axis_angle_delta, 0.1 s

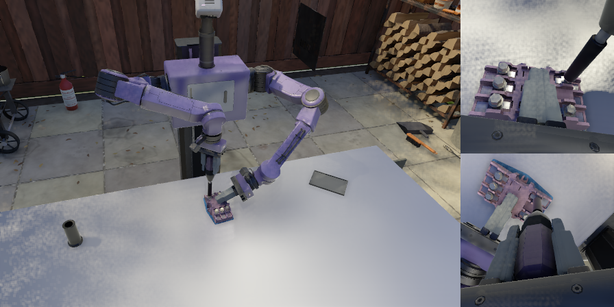R 444 -82 168, 7 -4 -100, -68 -74 -2, 34. L 493 -60 50, 4 -91 -41, -100 -5 0, 0. Base. Camera 1320 -309 958, -74 25 -62, 29 96 4

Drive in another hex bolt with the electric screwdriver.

right position: 0.7 -0.3 0.2; rotation: 0.51 0.86 0.00 3.2; gripper: 0.0
left position: 0.0 0.0 0.0
base: 0.0 0.0 0.0
